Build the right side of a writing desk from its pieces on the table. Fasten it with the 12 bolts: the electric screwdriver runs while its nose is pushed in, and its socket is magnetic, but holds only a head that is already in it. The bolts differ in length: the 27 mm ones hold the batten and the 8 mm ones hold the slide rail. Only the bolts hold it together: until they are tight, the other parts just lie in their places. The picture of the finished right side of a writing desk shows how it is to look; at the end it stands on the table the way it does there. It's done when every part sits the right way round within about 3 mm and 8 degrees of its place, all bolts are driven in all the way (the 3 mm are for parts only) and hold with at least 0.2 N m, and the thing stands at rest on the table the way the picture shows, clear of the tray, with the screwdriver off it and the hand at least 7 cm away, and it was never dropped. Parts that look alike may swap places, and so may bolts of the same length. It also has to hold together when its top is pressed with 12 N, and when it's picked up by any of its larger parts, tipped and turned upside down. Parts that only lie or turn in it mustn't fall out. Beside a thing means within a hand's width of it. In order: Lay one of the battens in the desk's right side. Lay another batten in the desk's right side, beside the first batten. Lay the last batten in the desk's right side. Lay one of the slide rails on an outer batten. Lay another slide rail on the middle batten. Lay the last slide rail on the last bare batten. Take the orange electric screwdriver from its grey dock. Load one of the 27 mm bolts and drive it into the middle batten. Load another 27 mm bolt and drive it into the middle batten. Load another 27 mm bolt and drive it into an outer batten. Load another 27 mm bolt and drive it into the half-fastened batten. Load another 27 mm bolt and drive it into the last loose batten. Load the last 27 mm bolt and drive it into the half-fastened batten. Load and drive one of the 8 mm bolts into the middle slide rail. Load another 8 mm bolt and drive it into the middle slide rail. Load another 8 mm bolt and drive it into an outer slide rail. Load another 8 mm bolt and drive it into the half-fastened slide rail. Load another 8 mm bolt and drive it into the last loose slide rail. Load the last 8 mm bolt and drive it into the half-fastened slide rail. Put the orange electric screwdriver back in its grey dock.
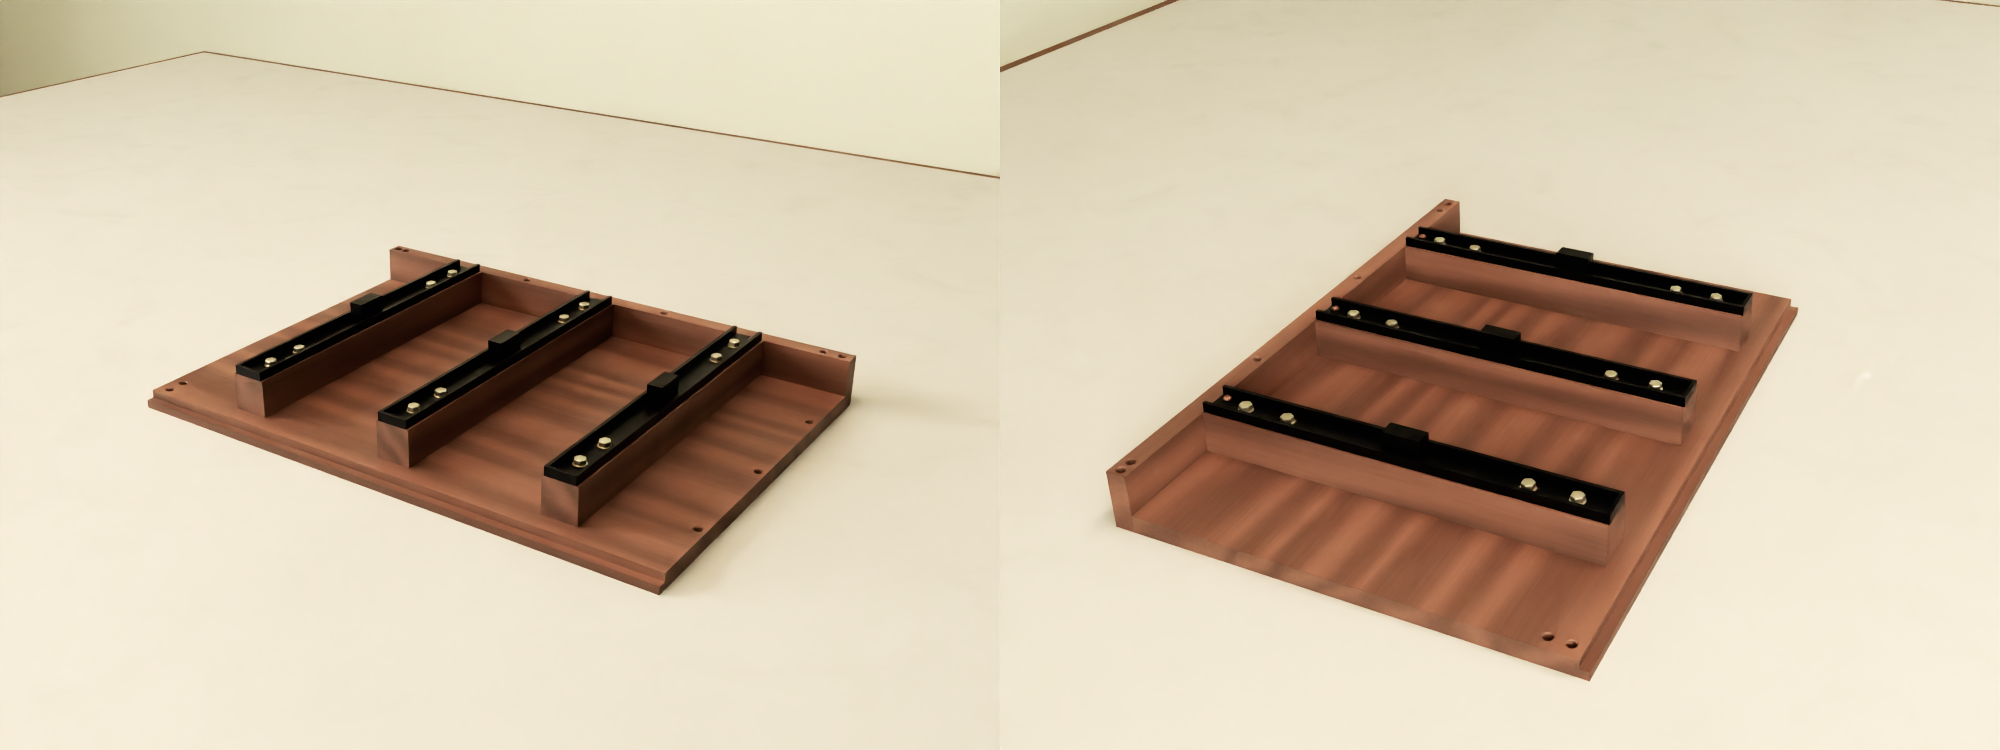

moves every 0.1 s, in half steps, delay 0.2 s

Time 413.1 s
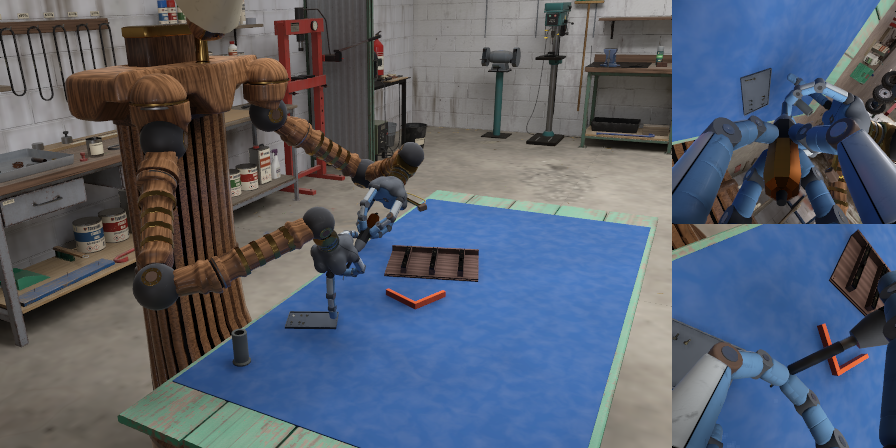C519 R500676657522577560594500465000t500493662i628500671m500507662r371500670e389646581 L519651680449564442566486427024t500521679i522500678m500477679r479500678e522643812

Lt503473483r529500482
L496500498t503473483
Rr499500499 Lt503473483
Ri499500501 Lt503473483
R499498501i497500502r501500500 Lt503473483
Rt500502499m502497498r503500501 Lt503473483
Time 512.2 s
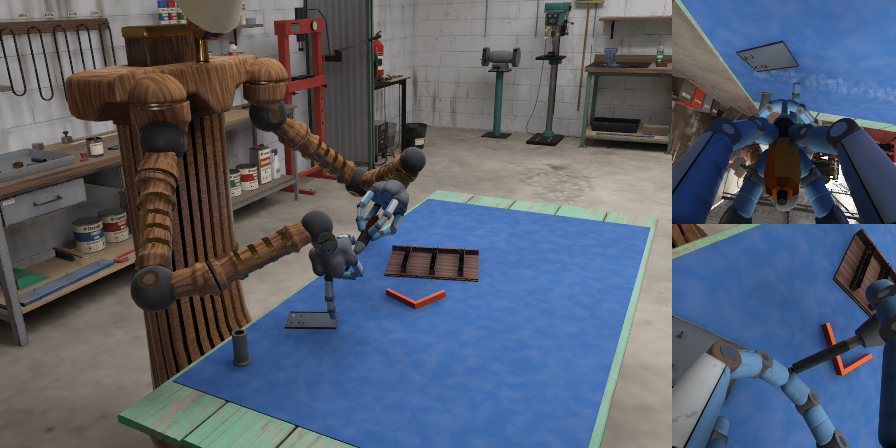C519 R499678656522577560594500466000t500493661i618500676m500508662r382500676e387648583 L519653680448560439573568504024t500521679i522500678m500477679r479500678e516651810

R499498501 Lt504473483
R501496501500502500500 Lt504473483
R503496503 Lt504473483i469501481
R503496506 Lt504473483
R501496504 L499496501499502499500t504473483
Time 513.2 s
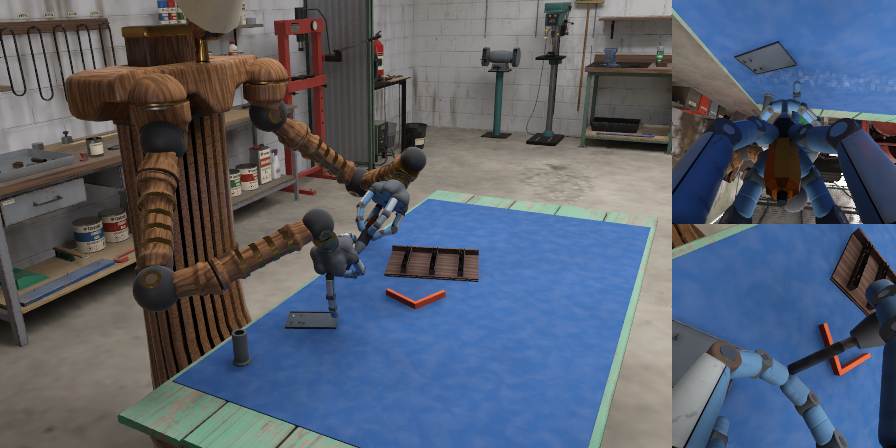C519 R500677657523577560594500465000t500492662i618500676m500508662r382500676e388648583 L519652680447560440577564497024t500521679i522500678m499477679r479500678e516651809

L499496499468538462500t504473483
Rm500495497 L497496500469538463500t504473483
L497496500480524478500t504473483
L499498501504494507500t504473483
R499498501i501500500m500497498 L500498503524470529500t504473483e503494506
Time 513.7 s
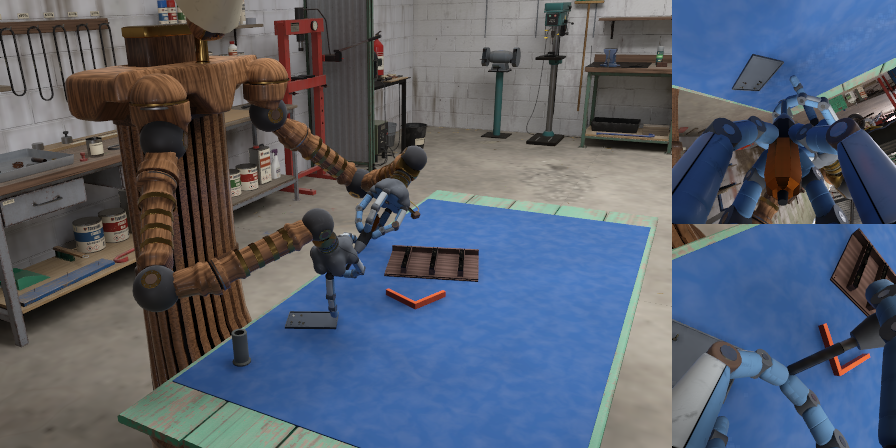C519 R500677657523577560594500465000t500492662i618500676m500507662r382500676e388648583 L519652680447561442583526451024t500521679i522500678m499477679r479500678e517651807

Ri502500499m500496497r498500499 L498498504531460539500t504473483
R499498501i501500500m501496497r499500499 L497498503522472526500t504473483
R499498501 L500496500499502499500t504473483
Rt500503498i499500500r501500500 L499496499480526475500t504473483
L499496499469538463500t504473483m500539473e505498493
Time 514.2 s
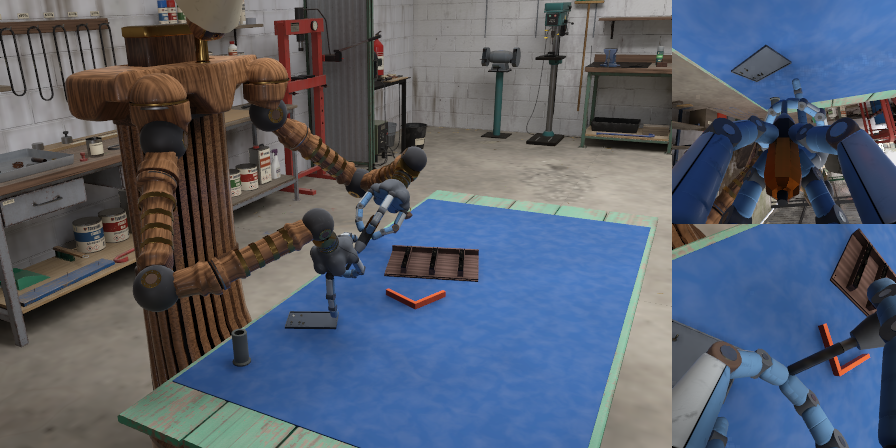C519 R500677657523577560594500465000t500492662i619500675m499507662r381500675e388648583 L520652680447560440583550477024t500521679i522500678m500477679r479500678e516651808

R500498503i499500500 L497496500466540460500t504473483
L496496501468540462500t504473483
Ri501500500r499500500 L496496501469540463500t504473483i470501481
Ri502500499r498500499 L497496500467540465500t504473483e505500493
R501500501i501500500r499500500 L497498500473532471500t504473483
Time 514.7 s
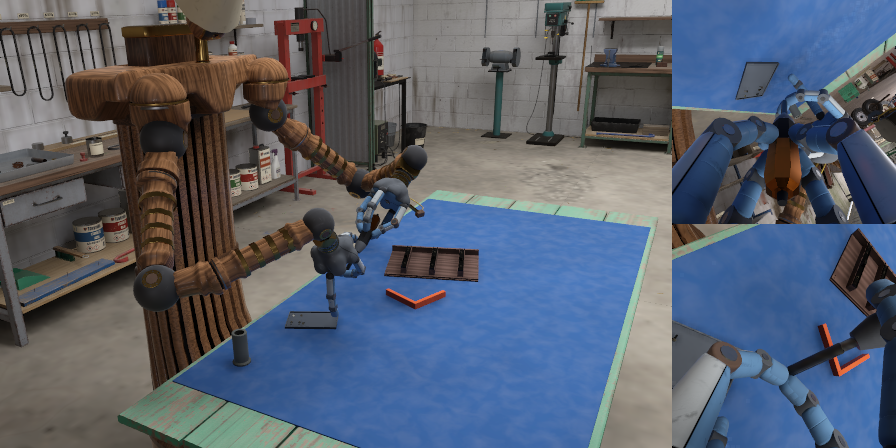C519 R500677657523577560594500465000t500492662i618500675m499507662r382500675e388648583 L520652680447562442577508437024t500521679i522500678m500476679r479500678e517651806

Ri501500500m502497498r499500500 L499498501486514485500t504473483r528499482
R499498501i502500499r498500499 Lt504473483
Ri501500500r499500500 L497498500500500500500t504473483
Ri499500500r501500500 Lt504473484
Ri498500501r502500501 Lt504473484i470501482
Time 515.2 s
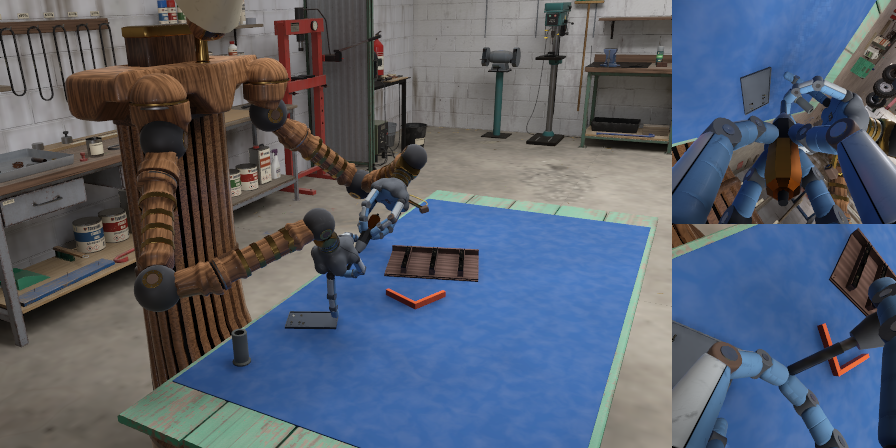C519 R501677657523577560594500465000t500493662i621500675m499507662r380500675e389648583 L520652680447562442564485425024t500521679i522500678m500476679r479500678e517652806

Lt504473483
Ri499500501r501500501 Lt504473483
Lt504473483i470501481
R497500503 Lt504473483
R496500501i499500500r501500500 Lt504473483
R496504498 Lt504473483
R493506495 Lt504473483
R489508491 Lt504473483
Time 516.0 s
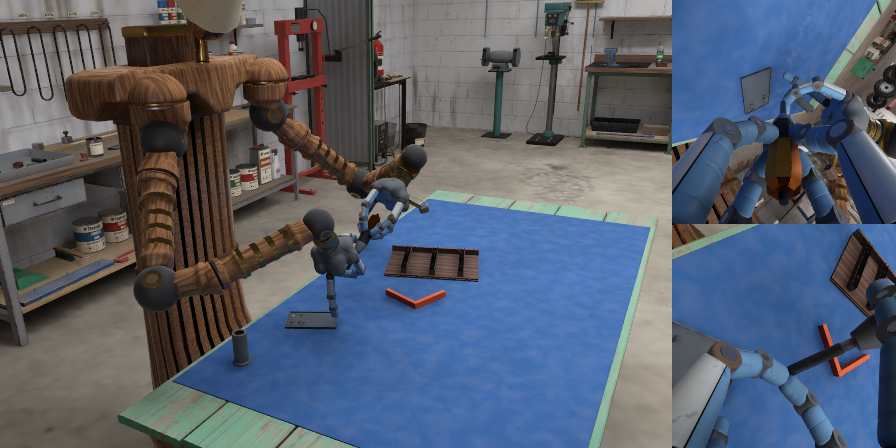C519 R500677657523577560594500465000t500493662i619500676m499507662r381500676e388648583 L520652680447563442564485425024t500521679i522500678m500477679r479500678e517652806

R484510482i501500500m500498499r499500500 Lt504473483
R482516478i502500499m499496498r498500499 Lt504473483i469501481
R482516481i501500500m499496497r499500500 Lt504473483
R485512484m499496497 Lt504473483
R492506491i499500500r501500500 Lt504473483
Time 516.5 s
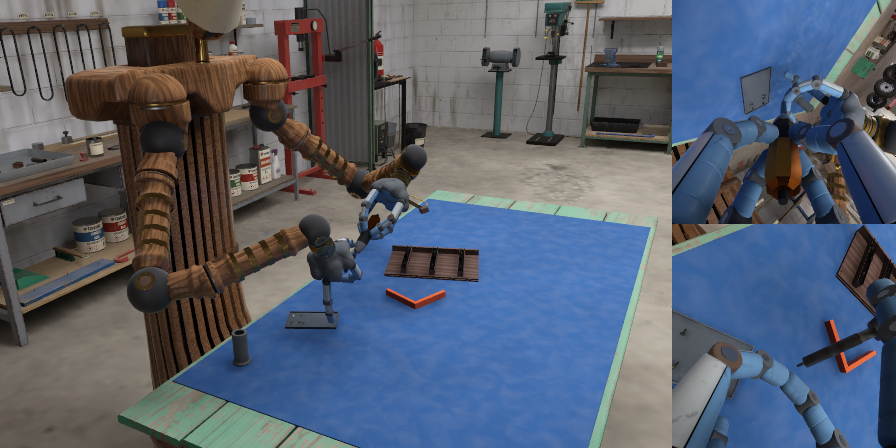C519 R498680654523577560594500465000t500493662i619500676m501507662r381500676e383650584 L520652680447562443564485425024t500521679i522500678m500477679r479500678e517652806

Lt504473483
Ri499500500r501500500 Lt504473483
Lt504473483i469500481r528500482
Lt504473483
Lt504473483
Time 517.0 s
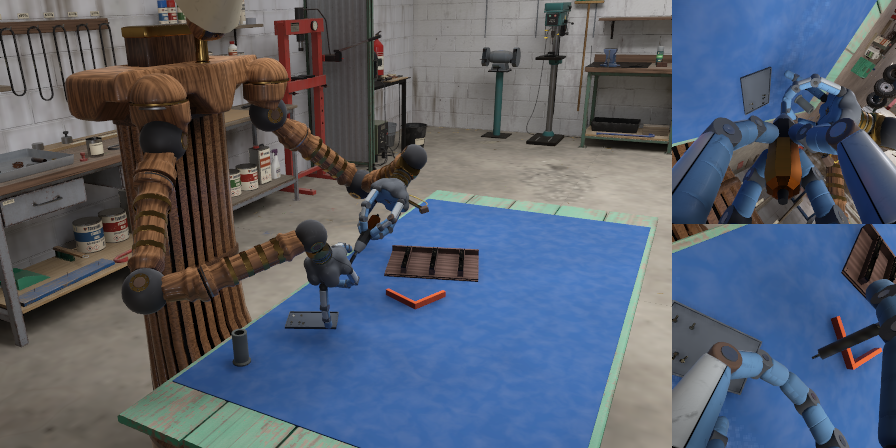C519 R496683651523577560594500465000t500493662i618500676m501506662r382500676e381650584 L520652680447562443564485425024t500521679i522500678m500477679r479500678e517652806

Lt504473483
Lt504473483
Lt504473483
Lt504473483
Lt504473483
Lt504473483
Lt504473483
Lt504473483
Lt504473483
Lt504473483
Lt504473483
R492496494t500501499i503500499m499498498r497500499e499490493 L504490507t504473483
R481492485499498499500t500498500i514500493m499501499r487500493 L515482516t504473483
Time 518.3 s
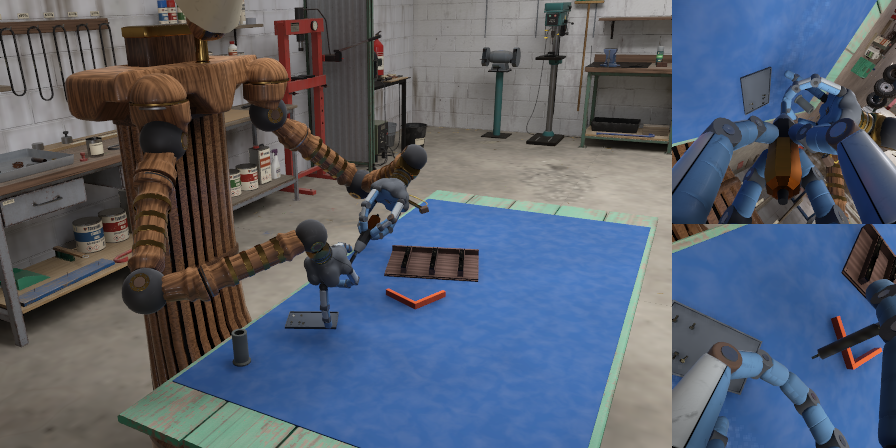C519 R496682651523577560594500465000t500493662i618500676m501506662r382500676e381650584 L520652680447562443564485425024t500521679i522500678m500477679r479500678e517652806

R468492480492484491500t500495501i520500488m499505501r480500488 L531472528507492505500t504473483
R458494481482466478500t500495501i518500488m500506501r477500484 L546464542521482511500t504473483
R462498491474450469500i513500490m500505502 L552468547533468516500t504473483e539440527
R473502506470440465500i509500492 L549482544546456520500t504473483
R480504516467434465500 L546492542551448523500t504473483
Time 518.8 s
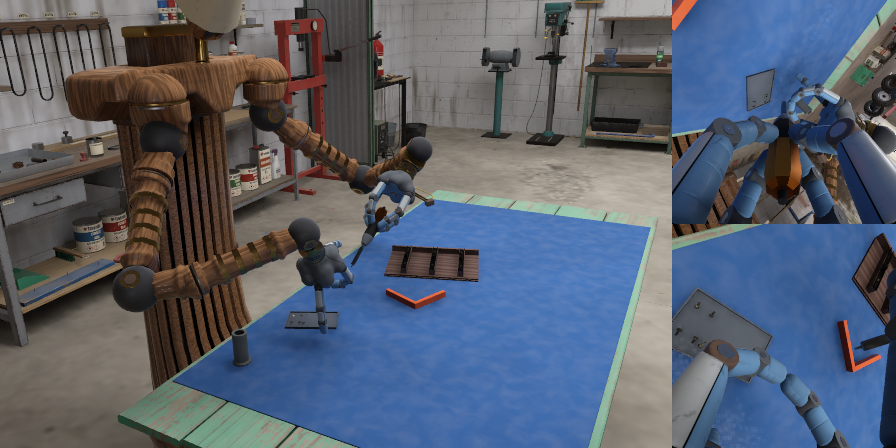C519 R490681647522579558597490478002t500489662i637500665m500510662r362500664e375647581 L527647685449565444570493429024t500521679i522500678m500477679r479500678e521647809

R481506518469432466500e524462473 L545494540552444520500t504473483
R480504516470430468500 L542494540549440518500t504473483
R480504516470430470500 L541492538547438516500t504473483e525438521
R480504516473430473500 L539494540546438515500t504473483
R481506515473428476500 L542494540542436513500t504473483
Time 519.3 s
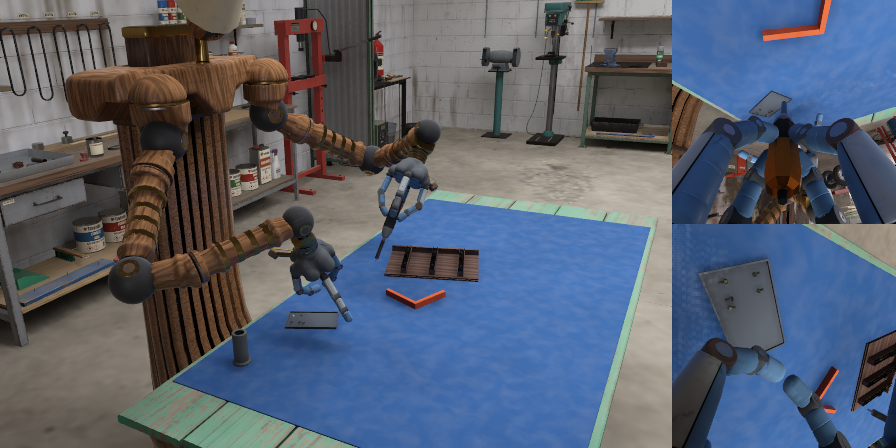C519 R484683650517588545580461545005t500488663i645500658m500512663r355500658e378638575 L540645697460580455592533478024t500521679i522500678m500477679r479500678e529630816

R482506516474426478500 L544494539539432510500t504473483r528500483e519444515
R481506518475426479500 L545492540539432507500t504473483
R480506516475426482500 L544490541537430504500t504473483
R478506515477424483500 L542490540532428503500t504473482e512450508
R480506516476424486500 L541492538531428501500t504473482
